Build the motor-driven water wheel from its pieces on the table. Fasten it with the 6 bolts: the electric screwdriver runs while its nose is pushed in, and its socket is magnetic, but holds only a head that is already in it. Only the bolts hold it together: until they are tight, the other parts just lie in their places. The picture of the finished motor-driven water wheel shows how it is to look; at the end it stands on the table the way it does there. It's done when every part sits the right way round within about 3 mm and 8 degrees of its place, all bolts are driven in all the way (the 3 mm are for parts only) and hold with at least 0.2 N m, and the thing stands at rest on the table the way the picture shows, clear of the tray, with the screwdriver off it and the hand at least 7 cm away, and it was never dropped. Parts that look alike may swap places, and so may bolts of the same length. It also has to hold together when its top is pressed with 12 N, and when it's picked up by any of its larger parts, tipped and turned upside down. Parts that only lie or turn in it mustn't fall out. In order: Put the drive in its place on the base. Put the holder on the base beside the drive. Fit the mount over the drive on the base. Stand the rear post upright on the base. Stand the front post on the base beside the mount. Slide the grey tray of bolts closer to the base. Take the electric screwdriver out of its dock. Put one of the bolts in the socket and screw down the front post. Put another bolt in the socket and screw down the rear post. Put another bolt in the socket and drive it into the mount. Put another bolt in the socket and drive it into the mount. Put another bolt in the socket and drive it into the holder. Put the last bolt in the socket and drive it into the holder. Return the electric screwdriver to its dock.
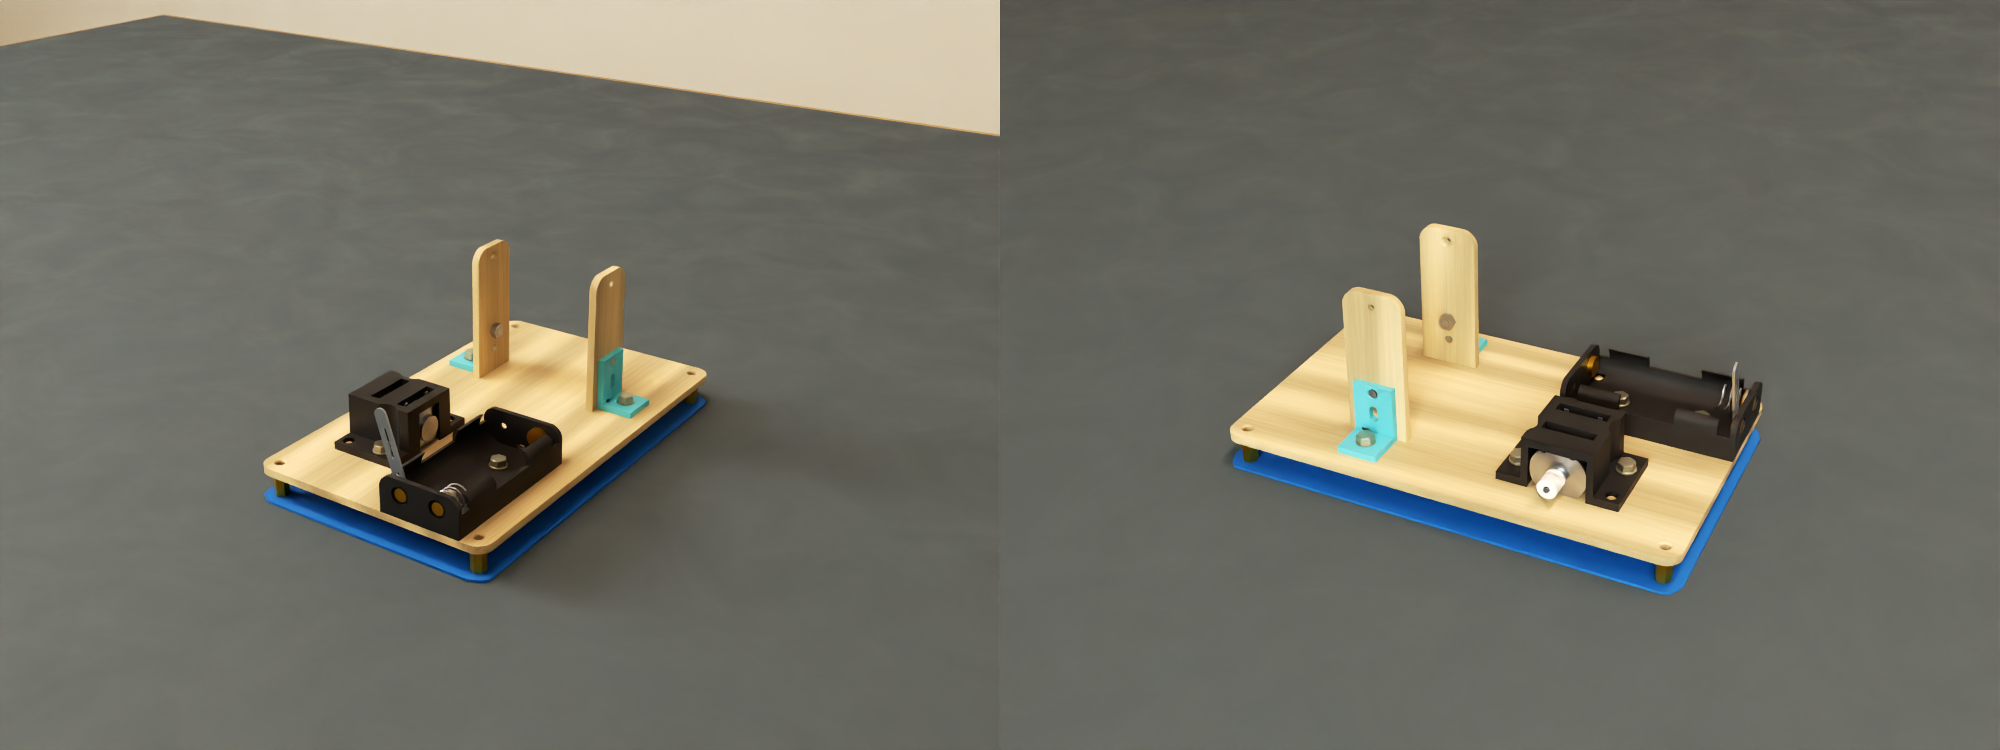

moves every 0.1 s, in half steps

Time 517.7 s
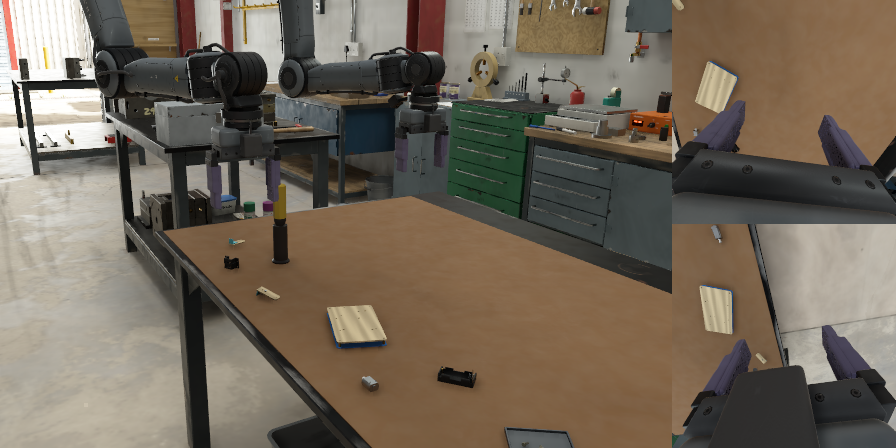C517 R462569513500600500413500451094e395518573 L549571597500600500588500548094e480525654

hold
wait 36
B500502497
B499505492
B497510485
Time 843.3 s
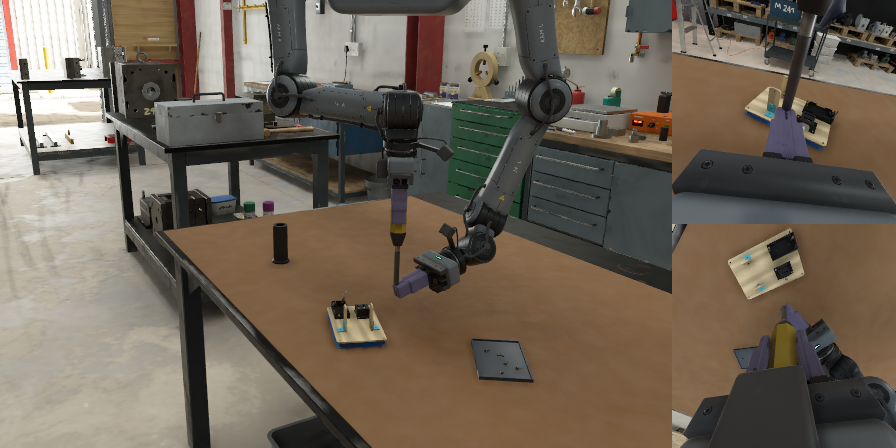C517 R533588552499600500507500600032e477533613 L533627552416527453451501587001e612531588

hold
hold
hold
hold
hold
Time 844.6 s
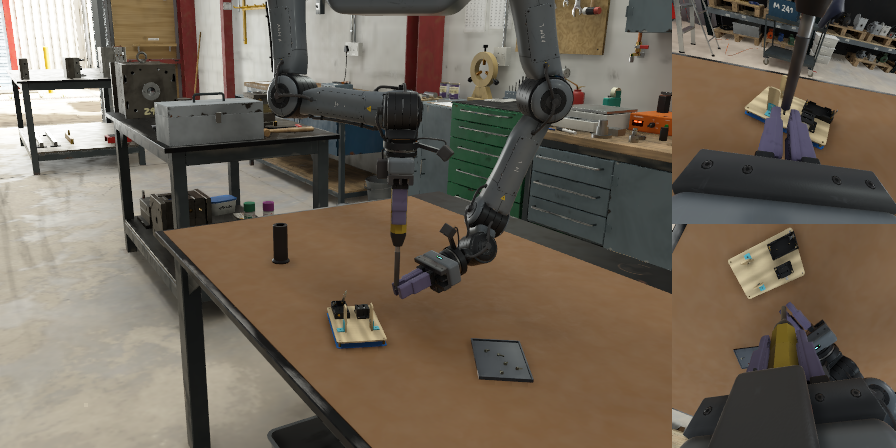C517 R533589552500600500507500600032e477533613 L534627553416527454452501588011e612531588

R499498498497496497500 L512504515
R500498494490490495500 L496500519503496497500
R500496489481480490500 L473494519504492494500
R497494486473468487500 L449492517503490492500
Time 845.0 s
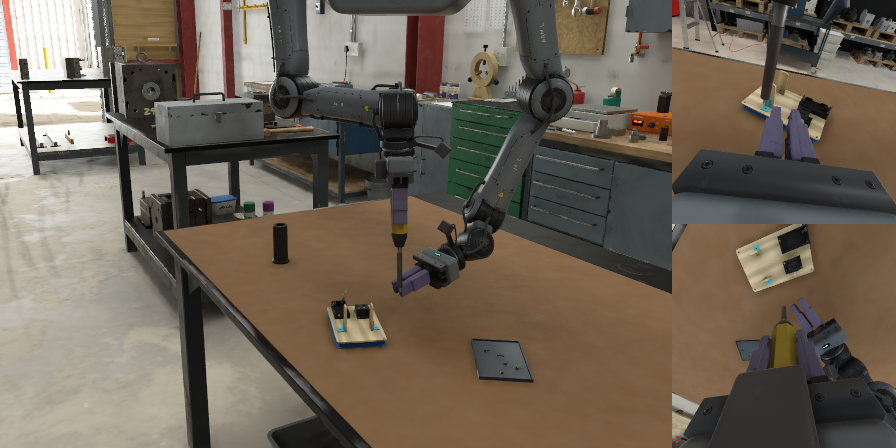C517 R533588550505600492498508600032e479534620 L533627556418530451449501586011e613530591

R495494482467460487500 L433496515505488492500e475506525
R492494479464452490500 L434504506506490493500
R490492480464448496500e525486589 L448516498505494496489
R490492478469446503500 L466522489501496497500
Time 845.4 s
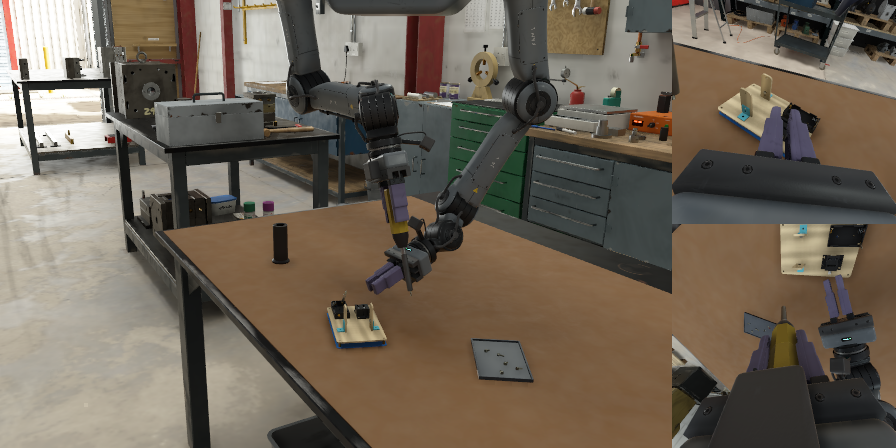C517 R532587546519594472466534588032e486532642 L519628558423536447443500582011e605532595

R488494479476444511500 L479524489
R487496483487442518500 L489520489
R485496484498442522500 L495514491
R484498487508446527500 L496508495
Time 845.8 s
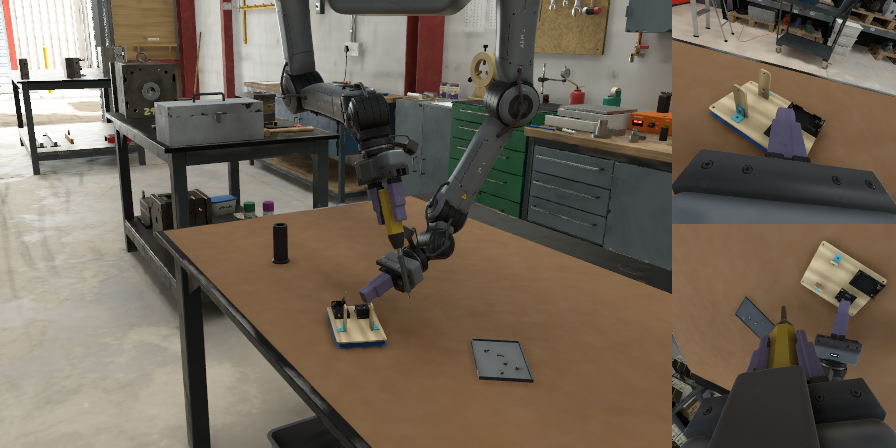C517 R529587542521593471428535560032e481533640 L516632556424536446442500582000e596533594

R484502491516448530500
R484504491521452528500
R487506494525460525500
R489516498522470519500
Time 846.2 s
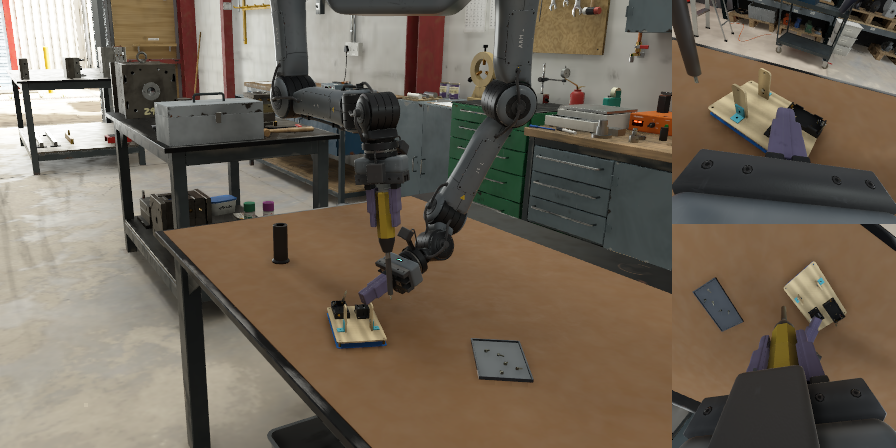C517 R525588541507599491406509533032e477534624 L516632556424536446442501582000e595533594

R490530497518480513500
R491542499512490508500
R494546500503496503500
R494544500
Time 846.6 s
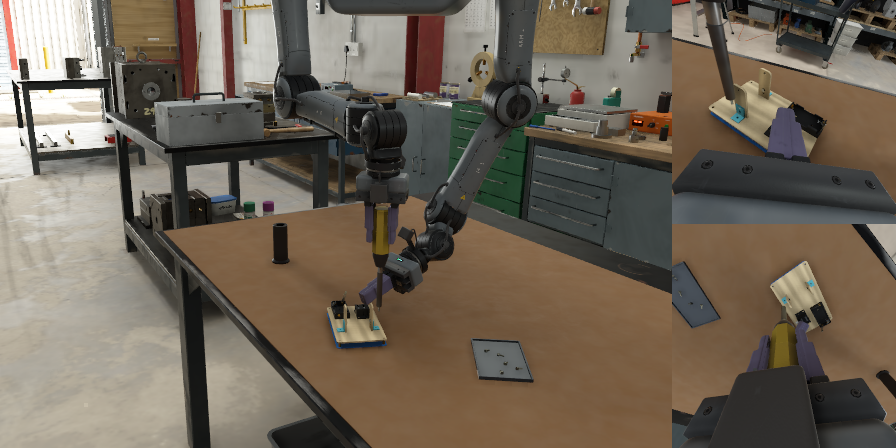C517 R524597540500600501403500524032e479534619 L516632556424536446442501582000e595533594

R496536500
R499522498
R499510498
R499502498
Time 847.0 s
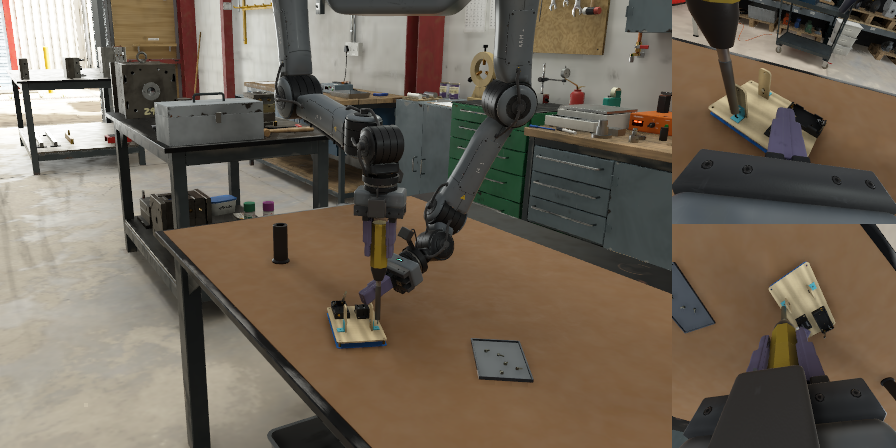C517 R523603540500600500403500524032e480534618 L516632556424536446442500582000e595533594

R500500500
hold
hold
hold
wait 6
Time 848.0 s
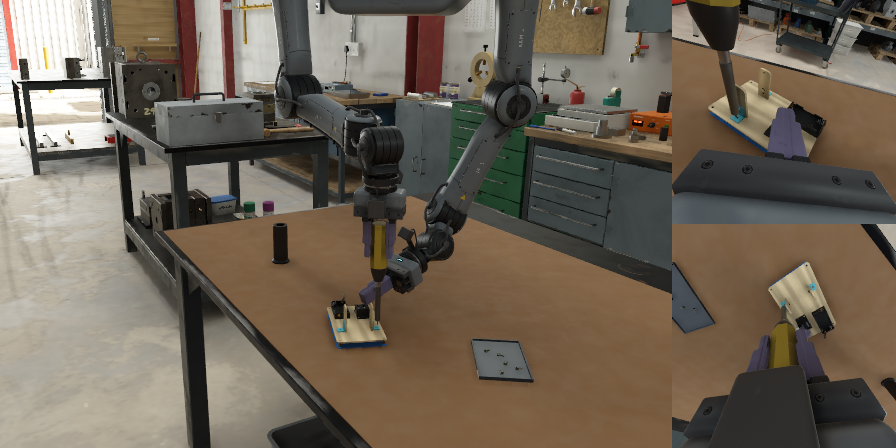C517 R523603540500600500403500524032e480534619 L516632556424536446442500582000e595533594

hold
hold
hold
hold
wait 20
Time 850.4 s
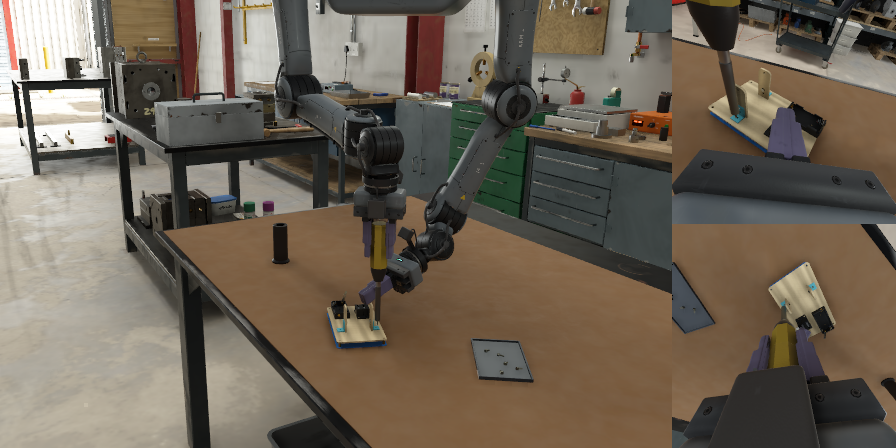C517 R523603540500600500403500524032e480534618 L516632556424536446442500582000e595533594

hold
hold
hold
hold
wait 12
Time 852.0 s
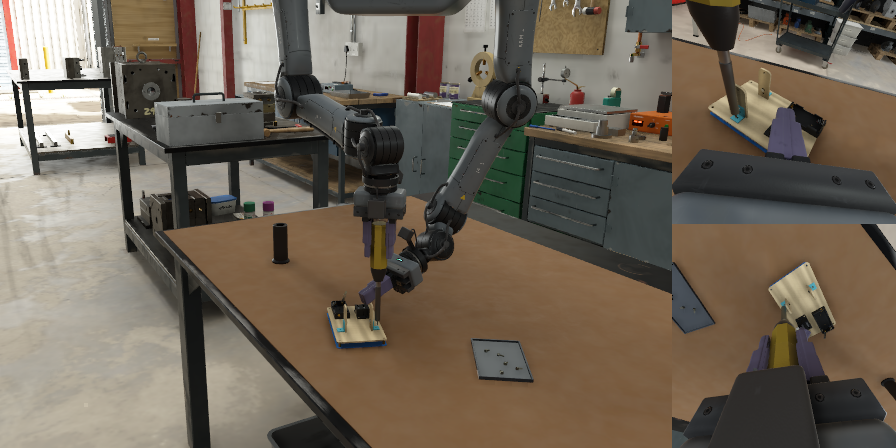C517 R523603540500600500403500524032e480534618 L516632556424536446442500582000e595533594

R499498498 L500502500
R499500498 L500506500
R497502497 L500508500
R497502497 L500508500
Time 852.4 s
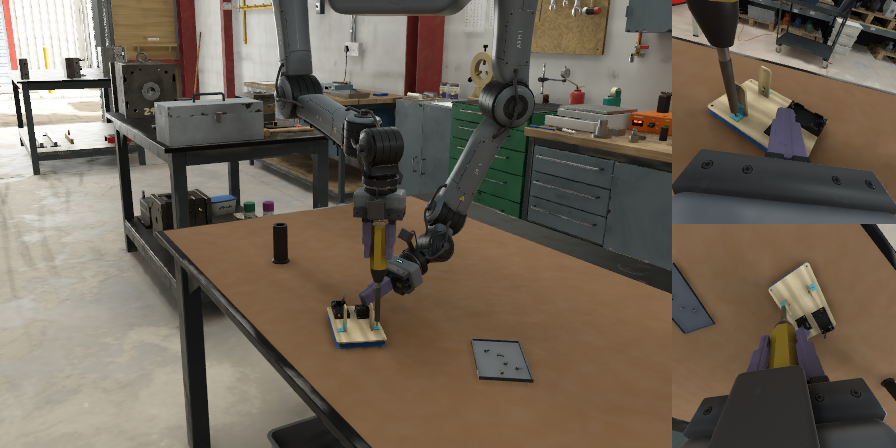C517 R523604540500600501403500524032e480534618 L516634556424536446442500582000e593533593

R499502496 L500508500
R499502498 L500506500
R499502498
R500504500
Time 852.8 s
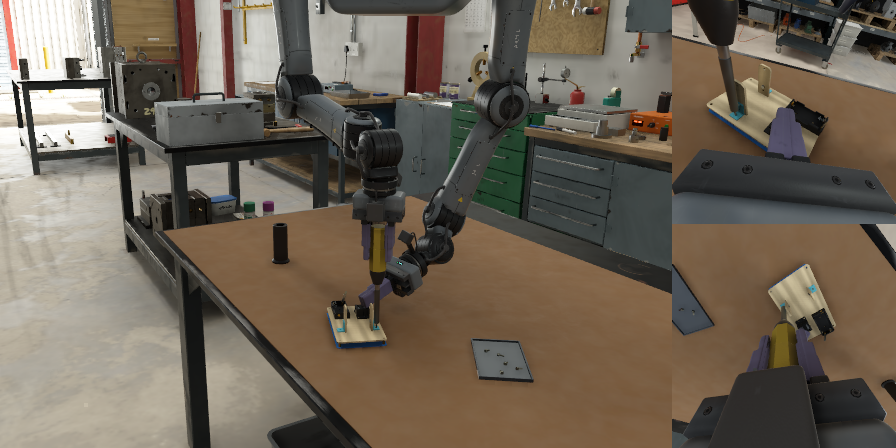C517 R522604539500600501403500524032e481533618 L516634556424536446442501582000e591534593

hold
R500504500
hold
hold
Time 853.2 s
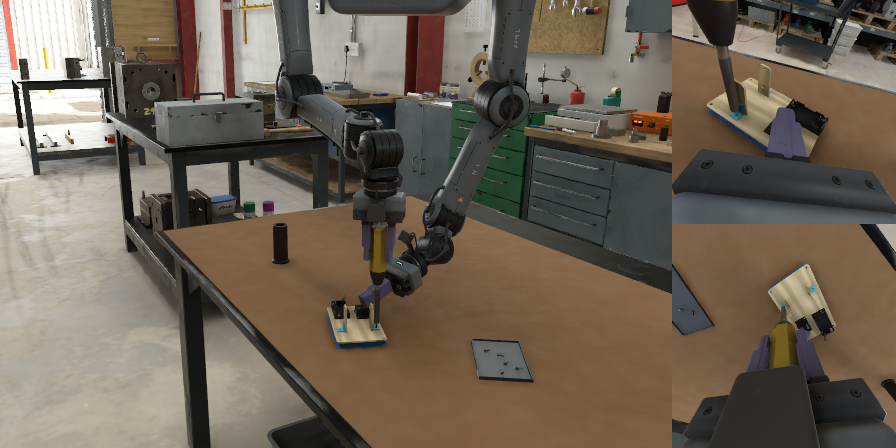C517 R522605539500600501403500524032e481533617 L516634556424536446442501582000e591534593

hold
hold
hold
hold
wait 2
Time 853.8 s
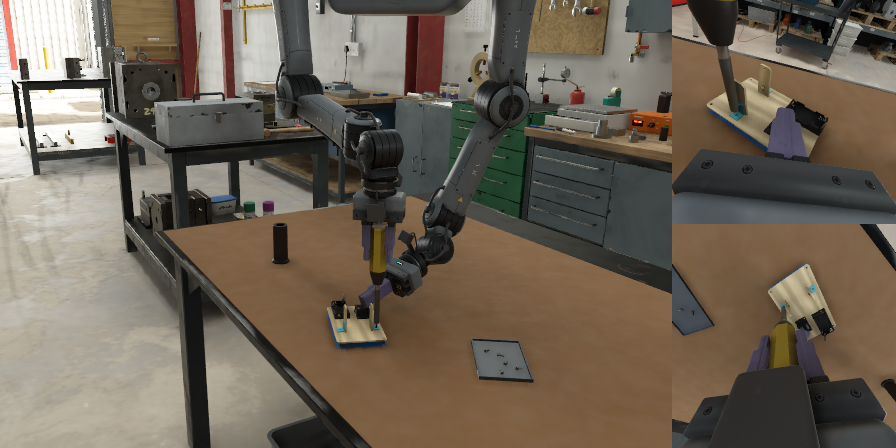C517 R523605539500600501403500524032e481533617 L516634556424536446442501582000e591534593

hold
R498502501
R498498501
R498496501
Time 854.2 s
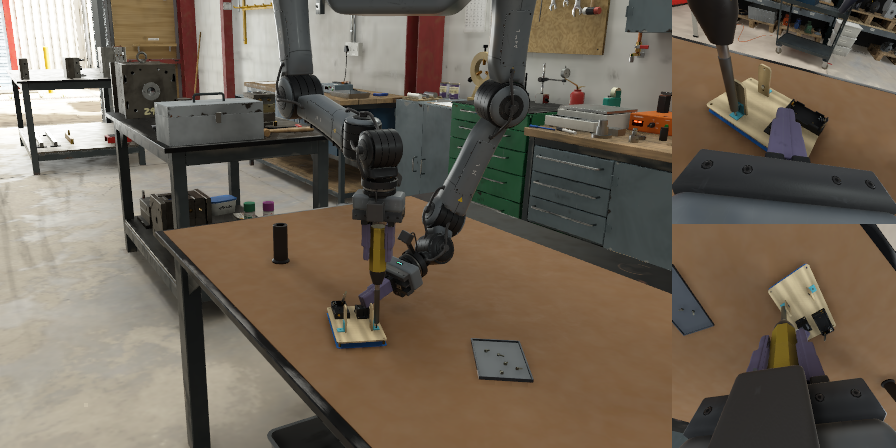C517 R522604539501600501403500524032e481534618 L516634556424536446442501582000e591534593

R501494502
R500496500
R500500500
R500502500
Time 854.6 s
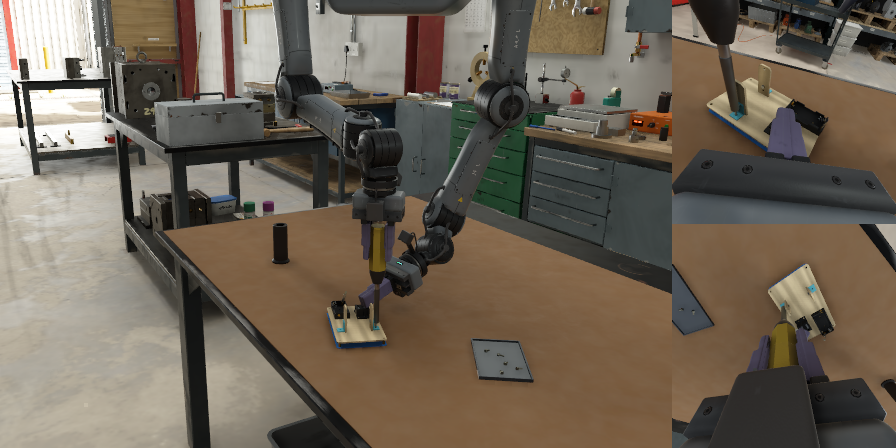C517 R522604540500600501403500524032e480534618 L516634556424536446442501582000e591534593

R500502500
R500502500
R502502499
hold
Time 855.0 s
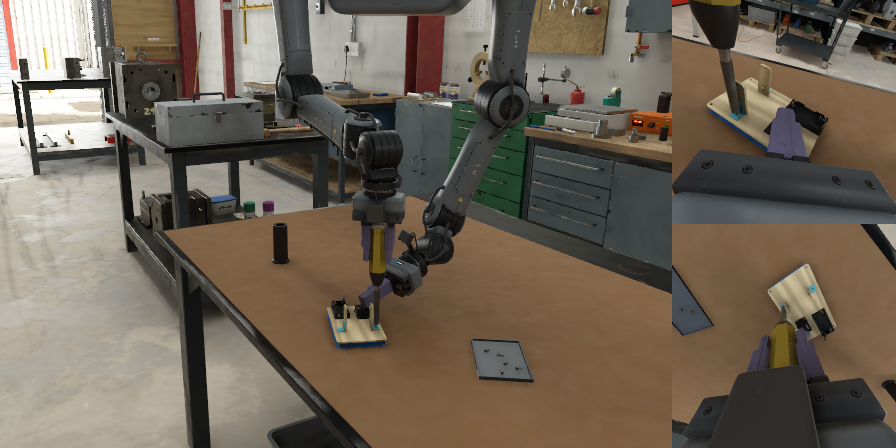C517 R522605540500600501403500524032e480534618 L516634556424536446442501582000e591534593

hold
hold
hold
hold
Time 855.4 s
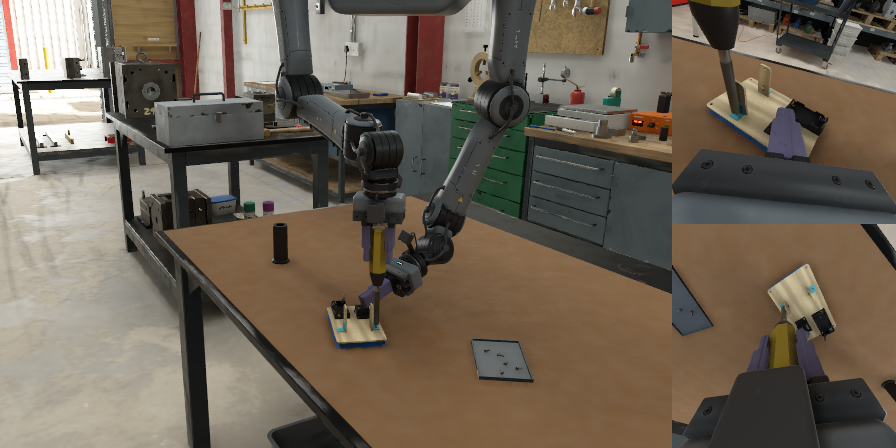C517 R522605540500600501403500524032e481533618 L516634556424536446442501582000e591534593

hold
hold
hold
hold
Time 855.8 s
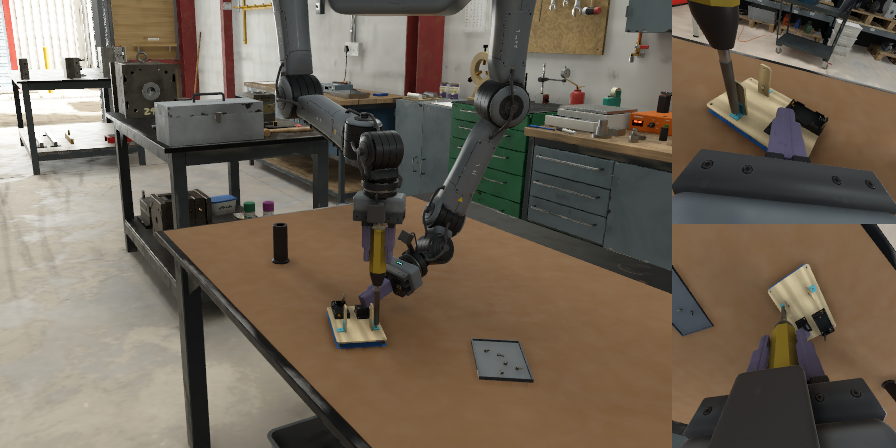C517 R522605540500600501403500524032e480533618 L516634556424536446442501582000e591534593

hold
R502500499
R500502500
R500504500
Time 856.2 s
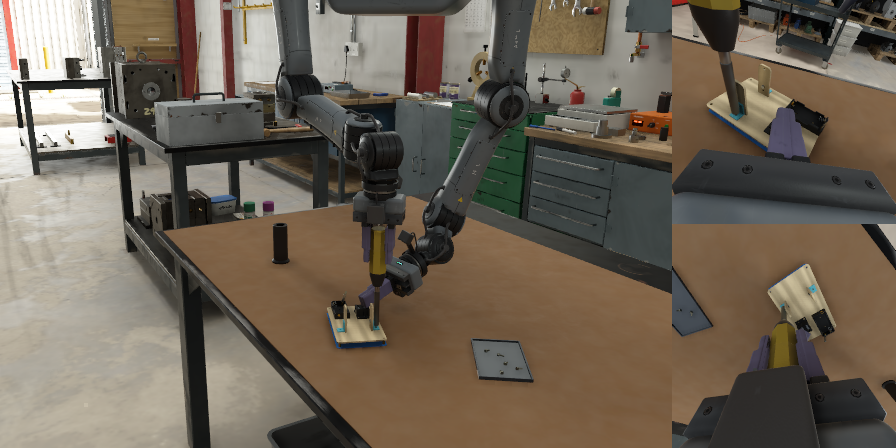C517 R522606540500600501403500524032e481533618 L516634556424536446442501582000e591534593

R500504500
R502506499
R502508499
R500508500
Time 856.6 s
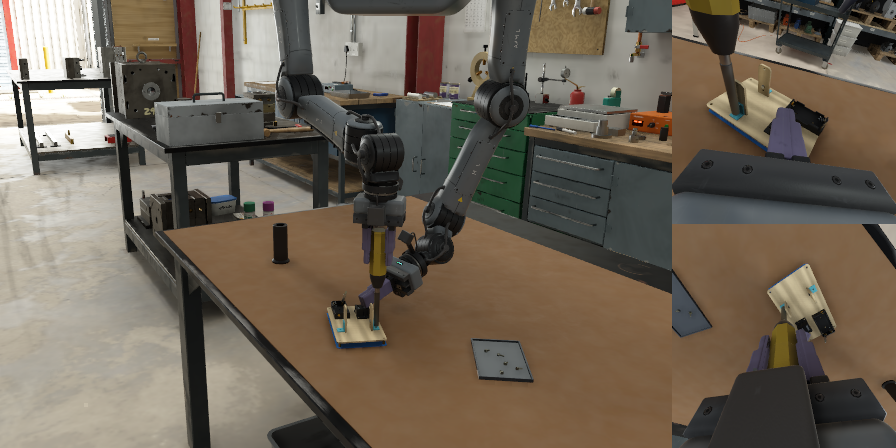C517 R523606539499600501403499524032e481533617 L516634556424536446442501582000e591534593

R500508500
R501510502
R501508502
hold
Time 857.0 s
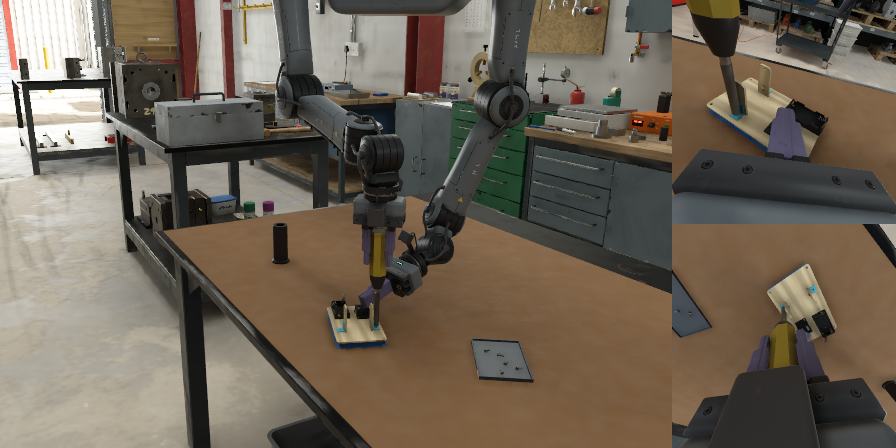C517 R523607539500600501403499524032e481533617 L516634556424536446442501582000e591534593

hold
R500508500
R498508501
hold
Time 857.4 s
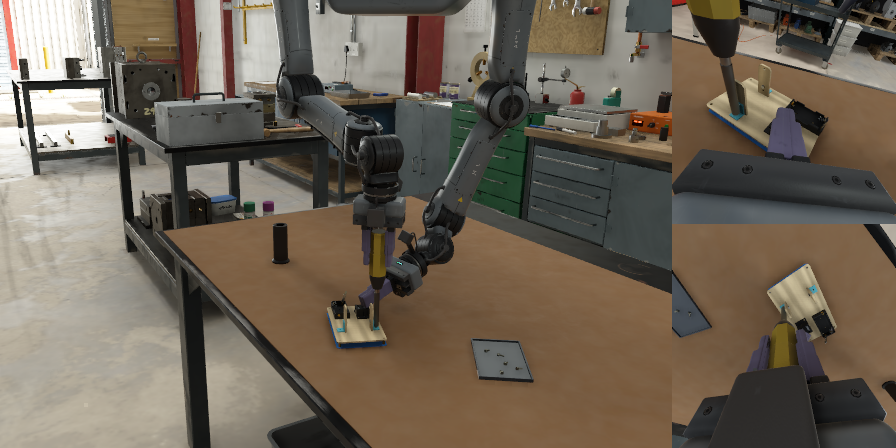C517 R522607539500600501403499524032e481533617 L516634556424536446442501582000e591534593

R501508502
hold
hold
hold
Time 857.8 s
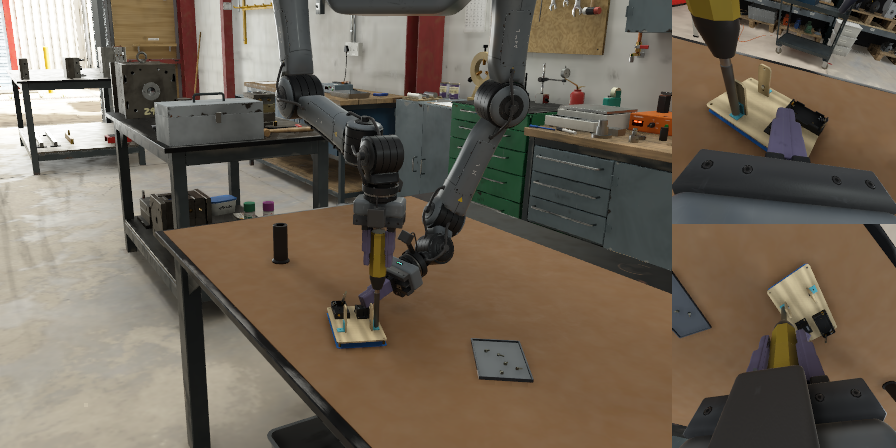C517 R522607539500600501403499524032e481533617 L516634556424536446442501582000e591534593

R501508502
hold
R500508500
hold
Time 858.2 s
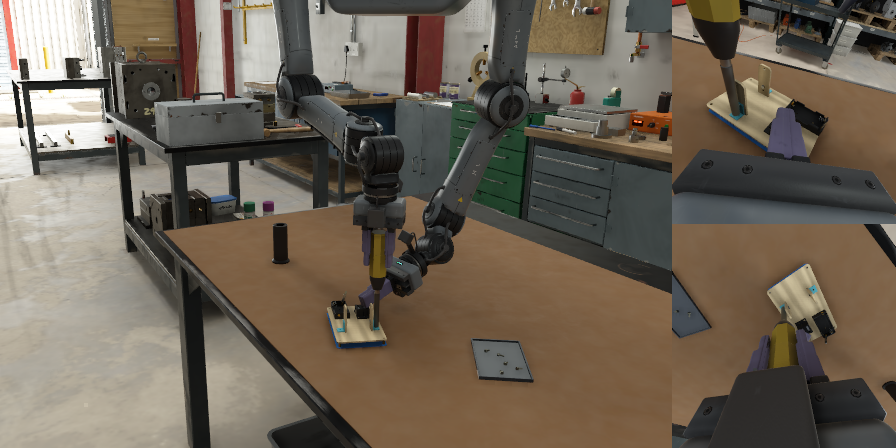C517 R522607539500600501403499524032e481533617 L516634556424536446442501582000e591534593

R498508501
hold
hold
hold
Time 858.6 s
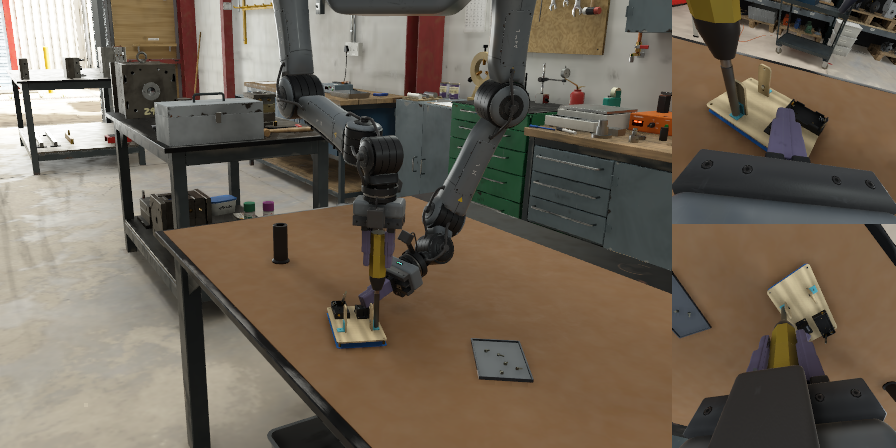C517 R522608539500600501403500524032e481533617 L516634556424536446442501582000e591534593

R500508500
hold
hold
R501508502
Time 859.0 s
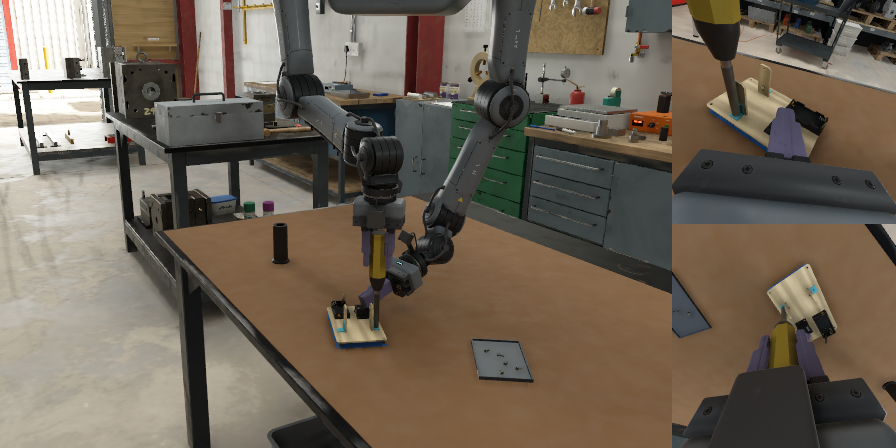C517 R522608539500600501403499524032e481533617 L516634556424536446442501582000e591534593

hold
hold
hold
hold
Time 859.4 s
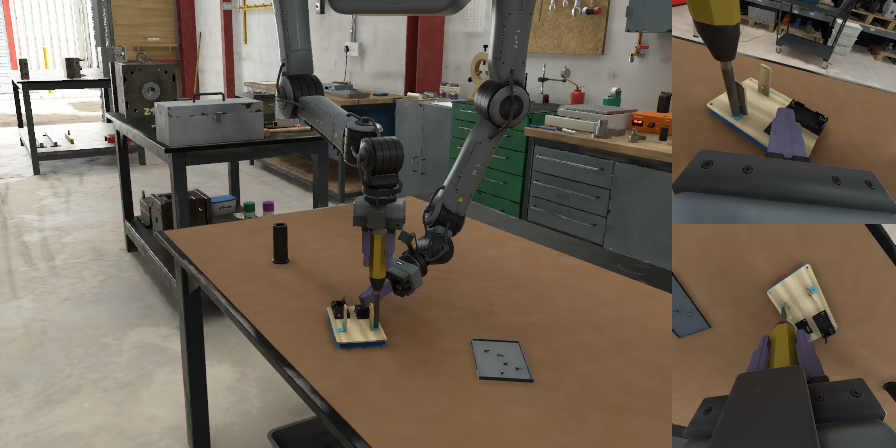C517 R522608540500600501403499524032e481533617 L516634556424536446442501582000e591534593

hold
hold
hold
hold
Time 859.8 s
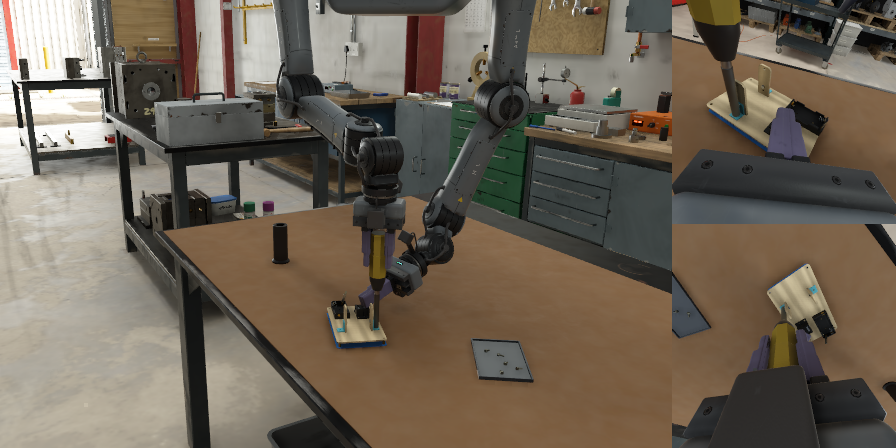C517 R522608540500600501403499524032e481533617 L516634556424536446442501582000e591534593

hold
hold
hold
hold
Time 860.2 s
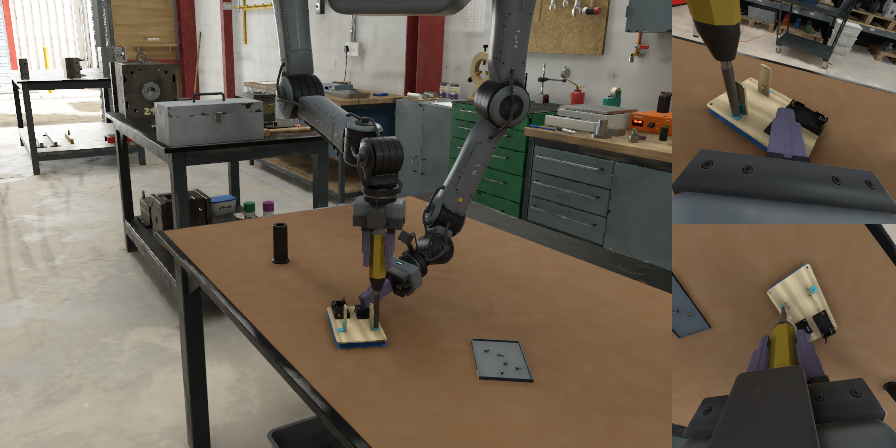C517 R522608540500600501403499524032e481533617 L516634556424536446442501582000e591534593

hold
hold
hold
hold
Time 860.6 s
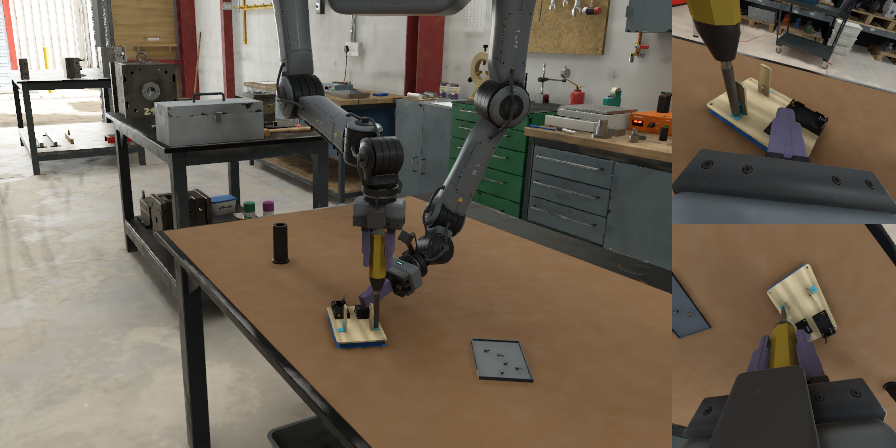C517 R522608540500600501403499524032e481533617 L516634556424536446442501582000e591534593

hold
hold
hold
hold
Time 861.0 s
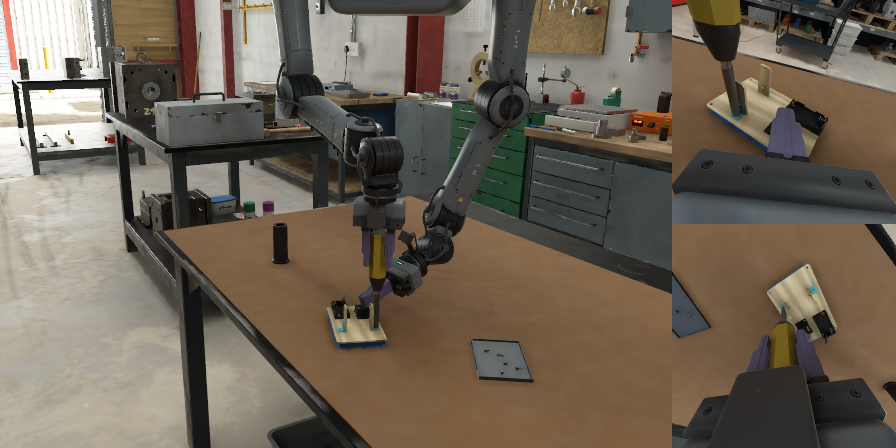C517 R522608540500600501403499524032e481533617 L516634556424536446442501582000e591534593

hold
hold
hold
hold
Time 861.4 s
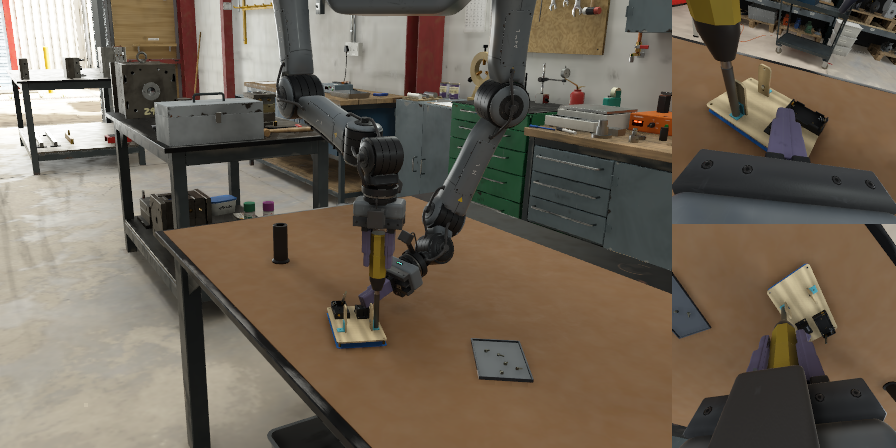C517 R522608540500600501403499524032e481533617 L516634556424536446442501582000e591534593

hold
hold
hold
hold
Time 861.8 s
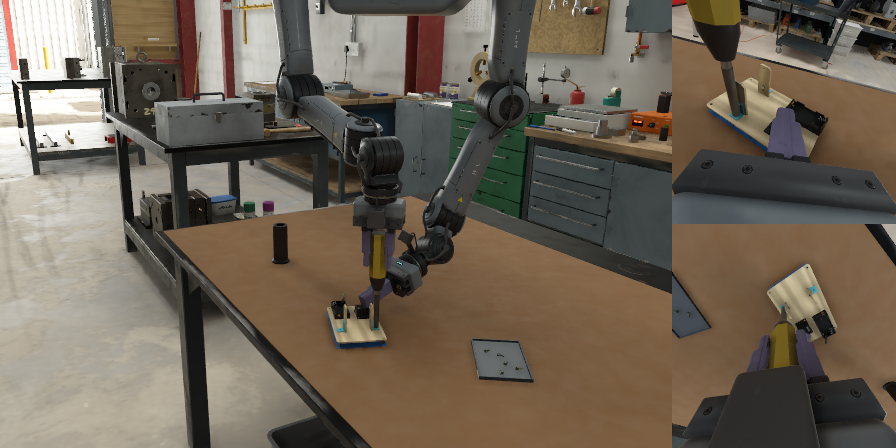C517 R522608540500600501403499524032e481533617 L516634556424536446442501582000e591534593

hold
hold
hold
hold
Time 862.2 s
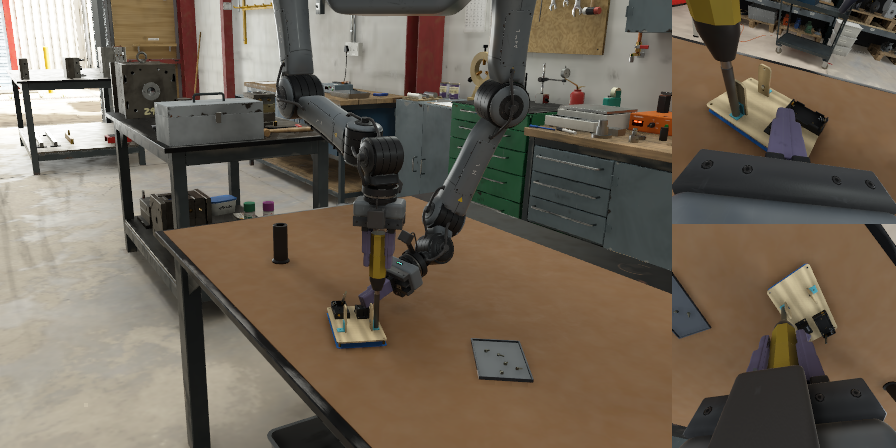C517 R523608540499600501403499524032e481533617 L516634556424536446442501582000e591534593

hold
hold
hold
hold
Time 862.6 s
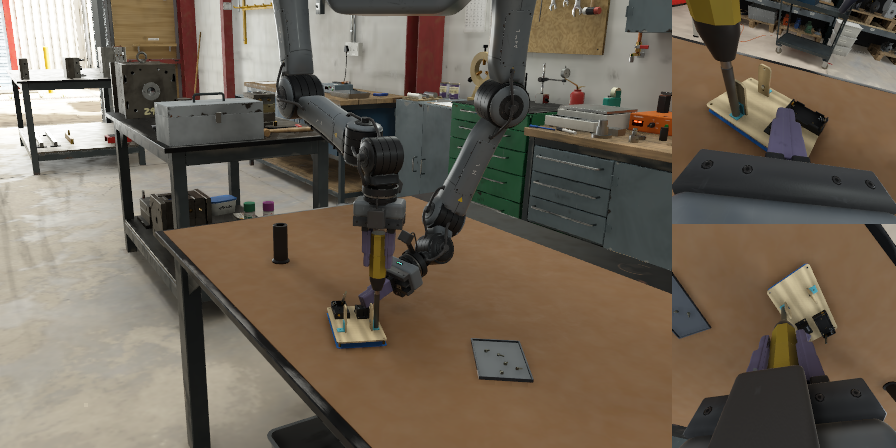C517 R522608540499600501403499524032e481533617 L516634556424536446442501582000e591534593

hold
hold
hold
hold
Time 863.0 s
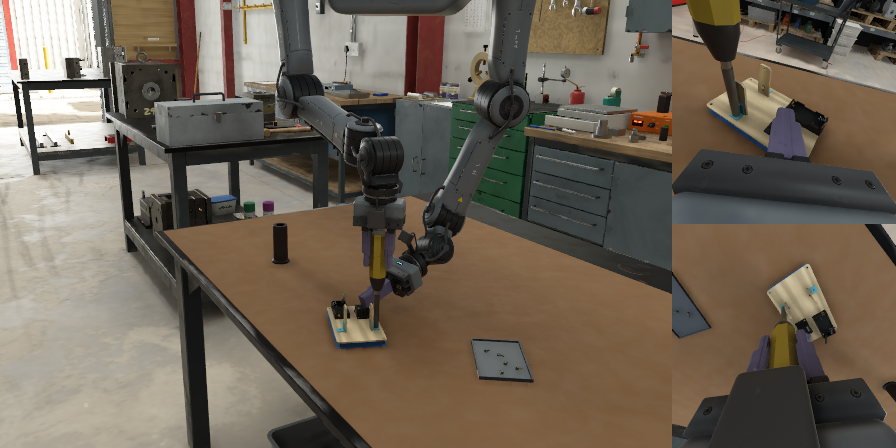C517 R522608540499600501403499524032e481533617 L516634556424536446442501582000e591534593

hold
hold
hold
hold
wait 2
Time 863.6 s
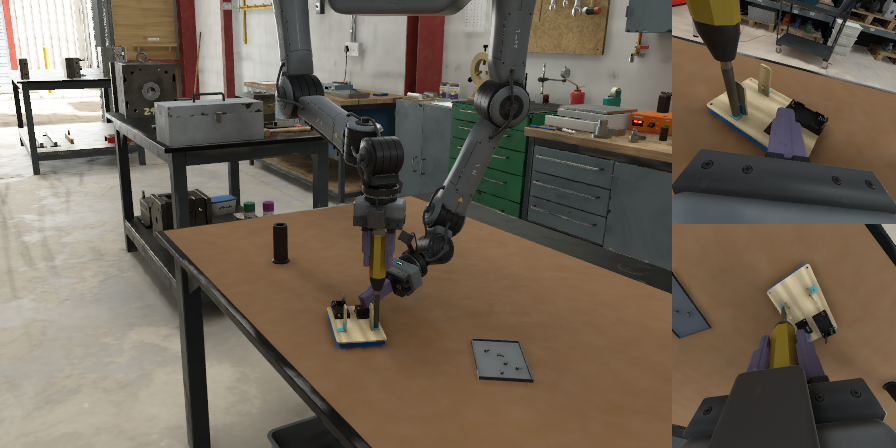C517 R522608540500600501403499524032e481533617 L516634556424536446442501582000e591534593

hold
hold
hold
hold
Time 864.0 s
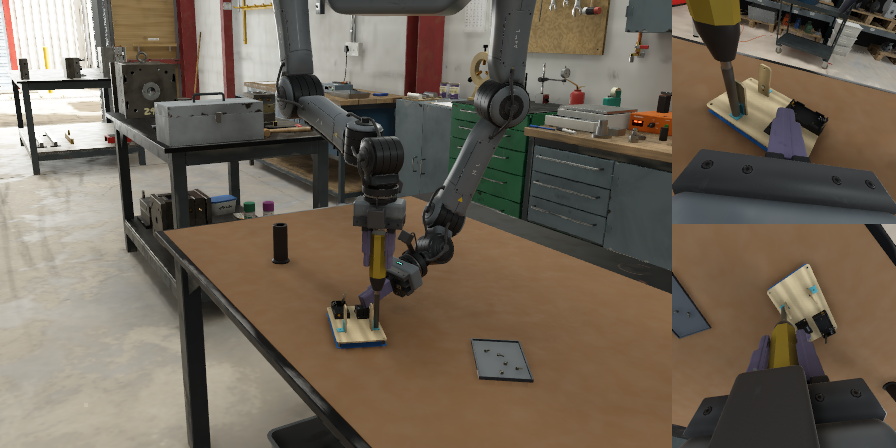C517 R522608540500600501403499524032e481533617 L516634556424536446442501582000e591534593

hold
hold
hold
hold
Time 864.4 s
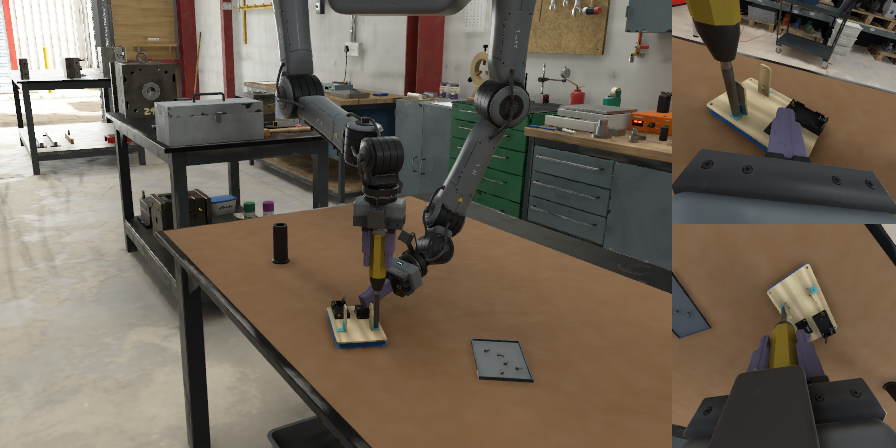C517 R522608540500600501403499524032e481533617 L516634556424536446442501582000e591534593

hold
hold
hold
hold
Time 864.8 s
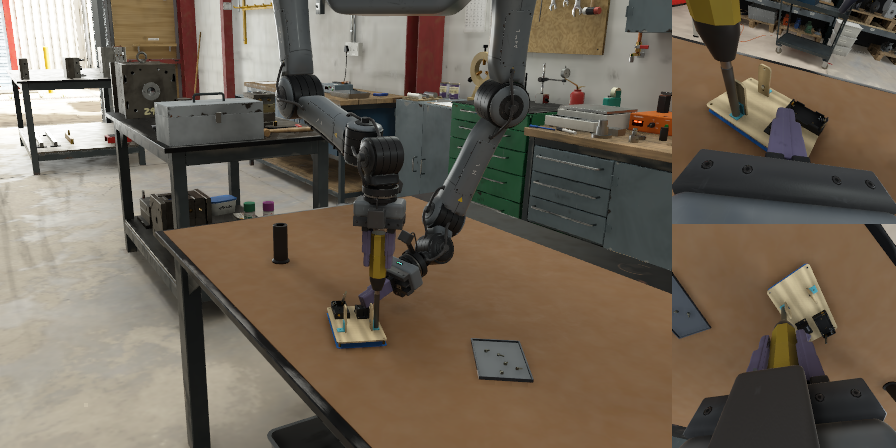C517 R522608540500600501403499524032e481533617 L516634556424536446442501582000e591534593

hold
hold
hold
hold
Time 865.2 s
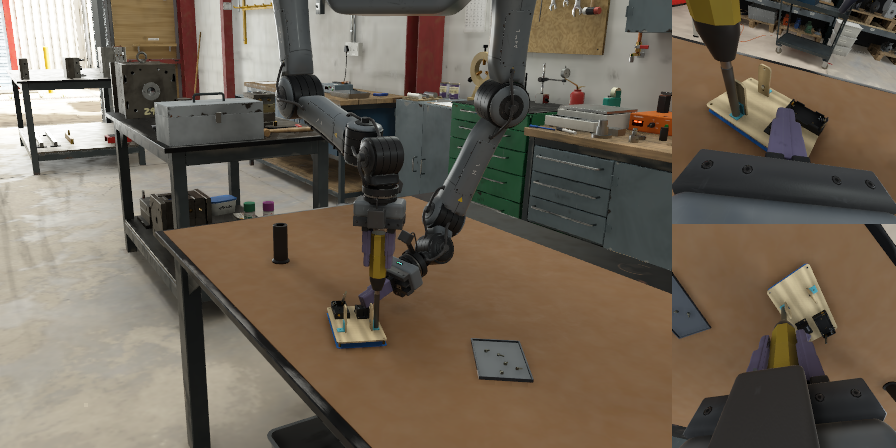C517 R522608540500600501403499524032e481533617 L516634556424536446442501582000e591534593

hold
hold
hold
hold
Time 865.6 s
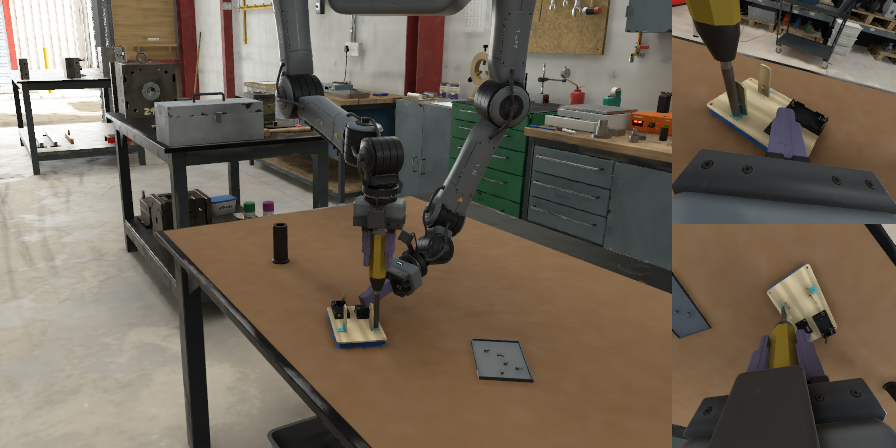C517 R522608540500600501403499524032e481533617 L516634556424536446442501582000e591534593

hold
hold
hold
hold
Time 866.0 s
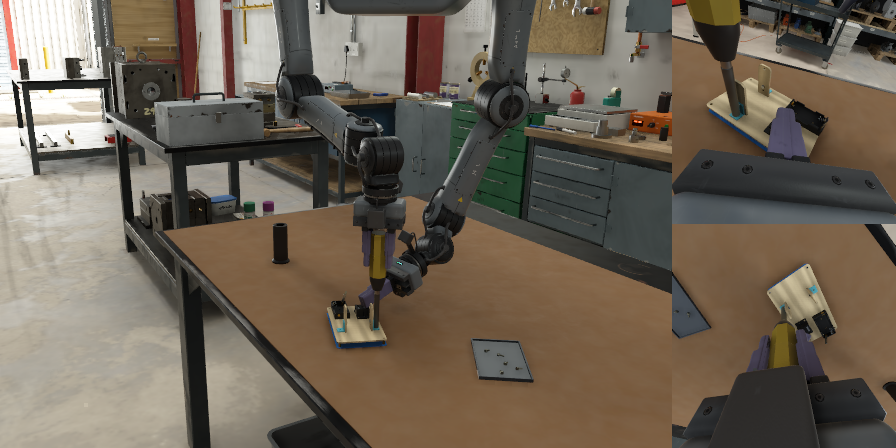C517 R522608539500600501403499524032e481533617 L516634556424536446442501582000e591534593

hold
hold
hold
hold
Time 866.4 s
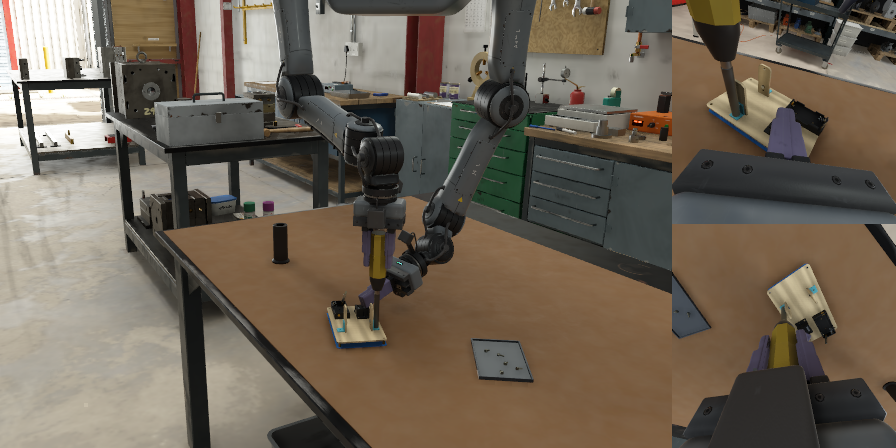C517 R522608540499600501403499524032e481533617 L516634556424536446442501582000e591534593

hold
hold
hold
hold
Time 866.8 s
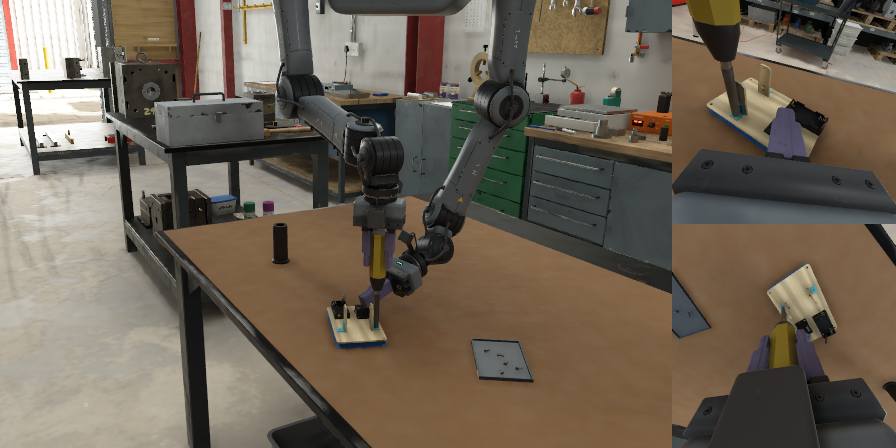C517 R522608539500600501403499524032e481533617 L516634556424536446442501582000e591534593

R500504500
R500502500
R500496500
R500488500
